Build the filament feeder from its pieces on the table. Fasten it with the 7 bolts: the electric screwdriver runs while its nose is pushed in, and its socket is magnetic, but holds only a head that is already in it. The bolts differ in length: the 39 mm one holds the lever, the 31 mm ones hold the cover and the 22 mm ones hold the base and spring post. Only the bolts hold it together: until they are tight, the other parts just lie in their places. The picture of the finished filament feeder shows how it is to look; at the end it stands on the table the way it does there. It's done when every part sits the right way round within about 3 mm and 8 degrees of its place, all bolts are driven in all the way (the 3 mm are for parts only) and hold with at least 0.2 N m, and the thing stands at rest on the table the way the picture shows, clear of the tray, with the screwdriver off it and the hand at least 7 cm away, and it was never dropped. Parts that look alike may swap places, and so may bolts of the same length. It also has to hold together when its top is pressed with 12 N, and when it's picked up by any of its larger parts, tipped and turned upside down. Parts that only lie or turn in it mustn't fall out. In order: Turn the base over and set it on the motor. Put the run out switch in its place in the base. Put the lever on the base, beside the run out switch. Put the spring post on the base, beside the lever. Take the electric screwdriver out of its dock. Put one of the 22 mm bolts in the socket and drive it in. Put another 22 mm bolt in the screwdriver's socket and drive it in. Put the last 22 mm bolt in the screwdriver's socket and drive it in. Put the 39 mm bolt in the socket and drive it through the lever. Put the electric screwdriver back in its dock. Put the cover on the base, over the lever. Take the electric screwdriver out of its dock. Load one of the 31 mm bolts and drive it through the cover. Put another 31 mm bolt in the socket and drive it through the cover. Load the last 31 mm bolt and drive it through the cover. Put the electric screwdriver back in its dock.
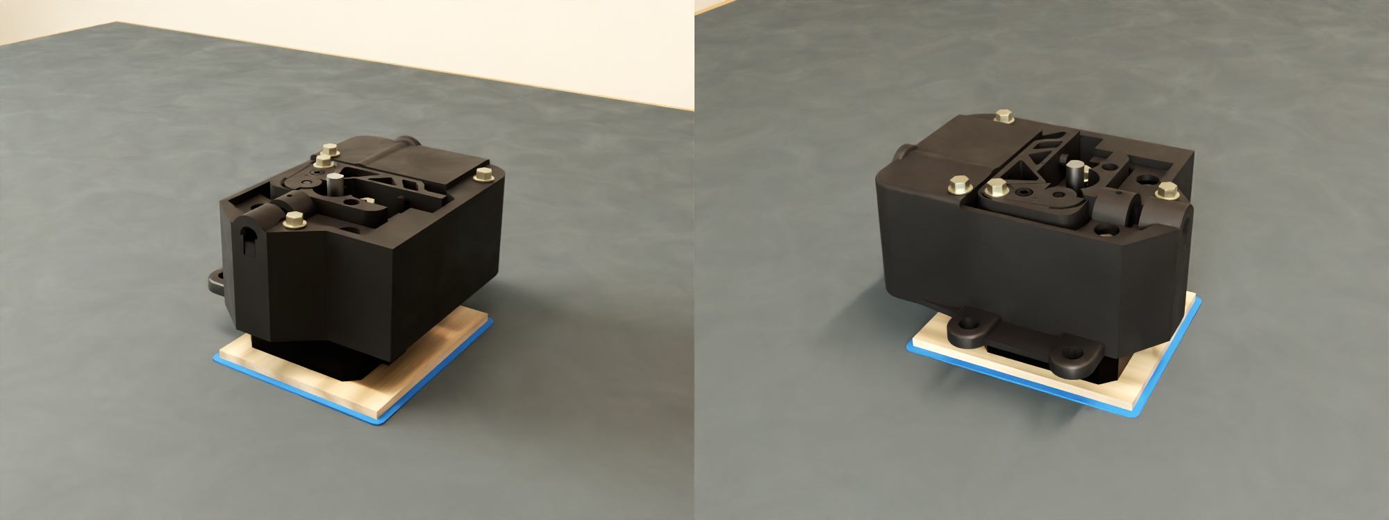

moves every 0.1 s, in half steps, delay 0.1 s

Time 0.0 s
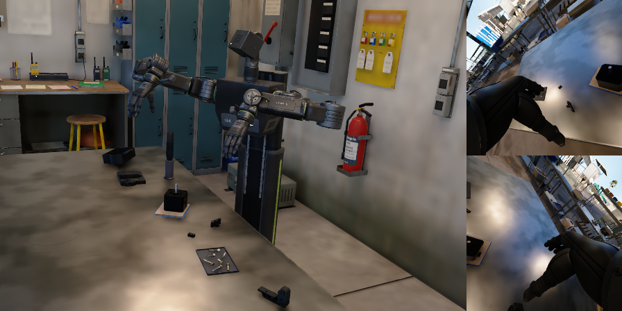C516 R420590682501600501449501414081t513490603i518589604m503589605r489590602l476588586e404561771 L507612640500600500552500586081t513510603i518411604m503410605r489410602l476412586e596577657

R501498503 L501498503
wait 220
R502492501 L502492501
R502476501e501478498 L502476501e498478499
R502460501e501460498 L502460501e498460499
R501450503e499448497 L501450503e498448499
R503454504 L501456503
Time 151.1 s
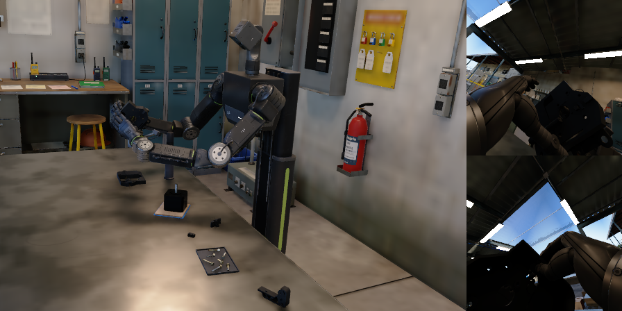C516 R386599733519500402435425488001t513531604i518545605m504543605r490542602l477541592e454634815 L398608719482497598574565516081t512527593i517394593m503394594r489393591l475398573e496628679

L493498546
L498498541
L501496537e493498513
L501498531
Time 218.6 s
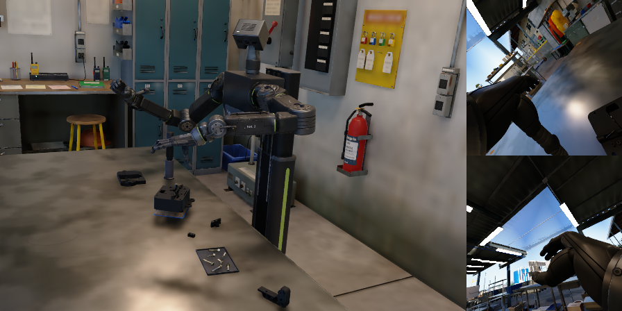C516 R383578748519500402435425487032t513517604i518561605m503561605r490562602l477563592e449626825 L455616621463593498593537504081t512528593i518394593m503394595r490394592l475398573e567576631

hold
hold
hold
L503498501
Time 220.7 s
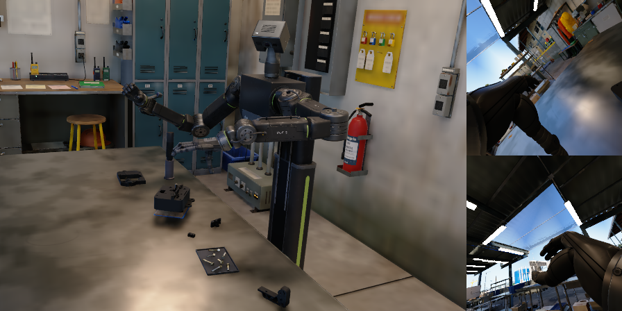C516 R404578721520500402435425487032t513517604i518561605m503561605r490562602l477563592e469626800 L477611591458591497590542507081t512528593i518394593m503394595r490394592l475398573e588575608

B486564501
B485566501
B485568501
B484569501
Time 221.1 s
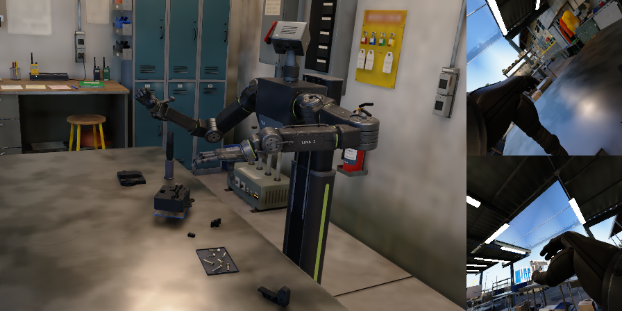C516 R422578698520500402435425487032t513517604i518561605m503561605r490562602l477563592e486626778 L496612568458591497590543507081t512528593i518394593m503394595r490394592l475398573e606575586

B484569501
B485569501
B485569501
B485567501
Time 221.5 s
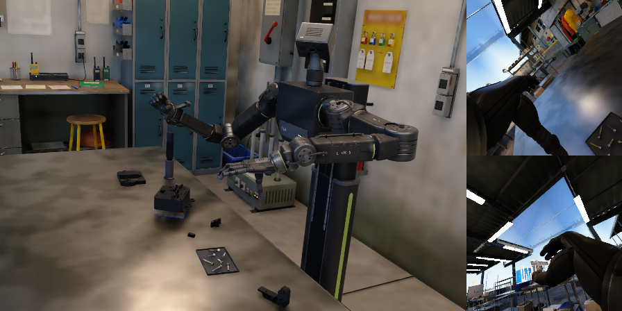C516 R442578673520500402436425487032t513517604i518561605m503561605r490562602l477563592e505626754 L515611544458590497590543507081t512528593i518394593m503394595r490394592l475398573e626575562

B485564501
B486561501
B487558501
B488554501
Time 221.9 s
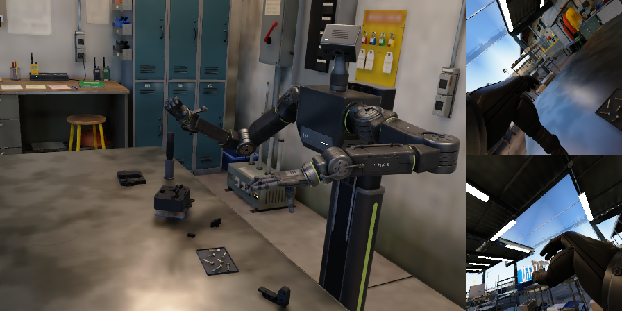C516 R460578651520500402436425487032t513517604i518561605m503561605r490562602l477563592e523626731 L534612522457590497590543508081t512528593i518394593m503394595r490394592l475398573e644575540

B489549500
B491543500
B492538501
B493532501
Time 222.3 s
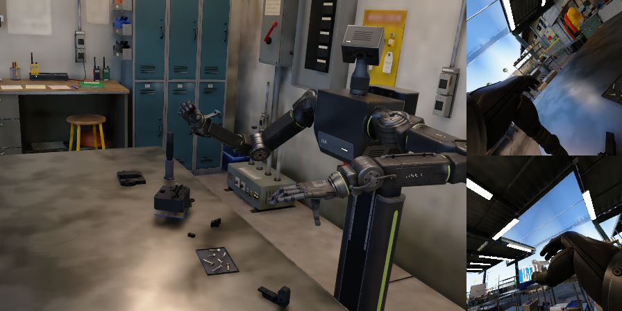C516 R473578634521500402436425486032t513517604i518561605m503561605r490562602l477563592e537626714 L547612505457590497590543508081t512528593i518394593m503394595r490394592l475398573e658575523

B494525500
B496519500
B497512500
R500500504 B499505500
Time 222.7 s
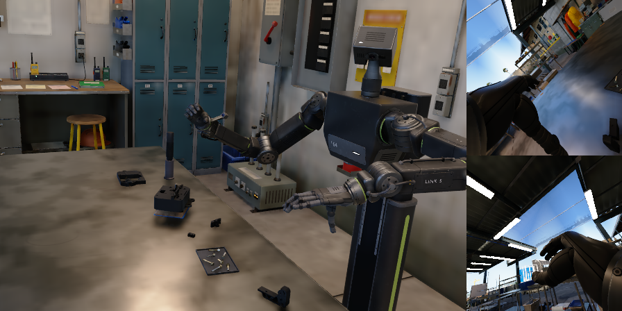C516 R479578626521500402436425486032t513517604i518561605m503561605r490562602l477563592e544626705 L554612497457590497590543508081t512528593i518394593m503394595r490394592l475398573e666575514

hold
hold
hold
hold
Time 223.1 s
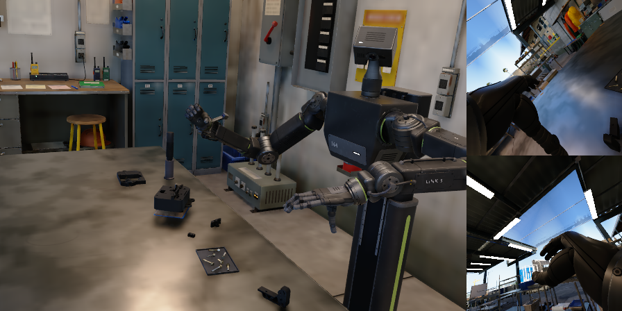C516 R479579626521500402435425487032t513517604i518561605m503561605r490562602l477563592e545626704 L554612497458591497590542508081t512528593i518394593m503394595r490394592l475398573e666575512

hold
hold
hold
hold
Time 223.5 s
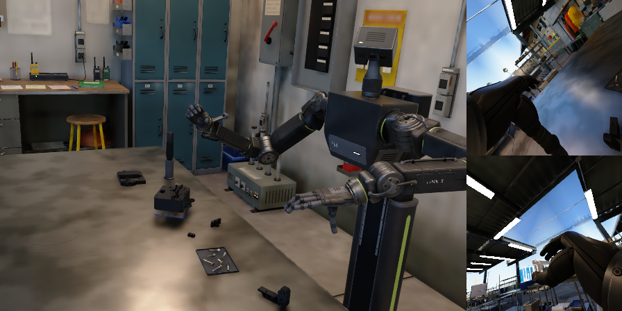C516 R480578626521500402436425486032t513517604i518561605m503561605r490562602l477563592e545626704 L554612497458590497590543508081t512528593i518394593m503394595r490394592l475398573e666575513

hold
L501498502
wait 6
E490499
E466499
E433499
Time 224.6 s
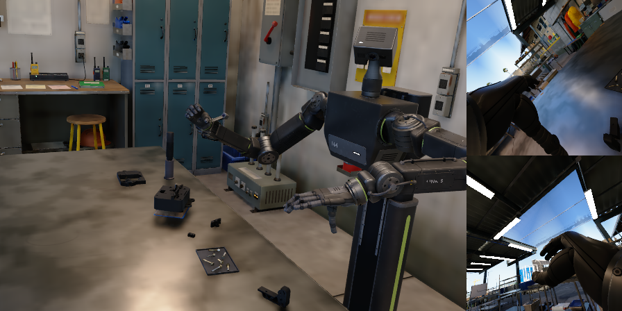C516 R480578626521500402436425486032t513517604i518561605m503561605r490562602l477563592e545626704 L554612497458590497590543508081t512528593i518394593m503394595r490394592l475398573e666575513

E401498
E378498
E371498
E381498
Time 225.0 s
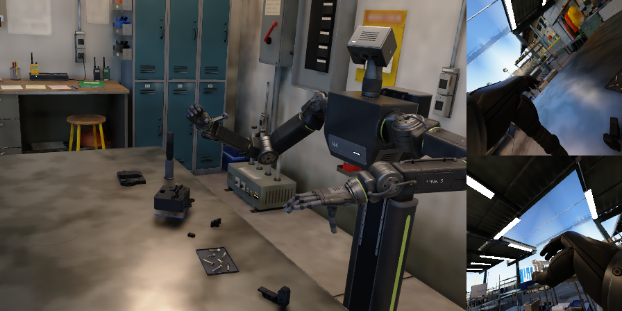C516 R480578626521500402436425486032t513517604i518561605m503561605r490562602l477563592e545626704 L554612497458590497590543508081t512528593i518394593m503394595r490394592l475398573e666575513

E407498
E443499
hold
hold
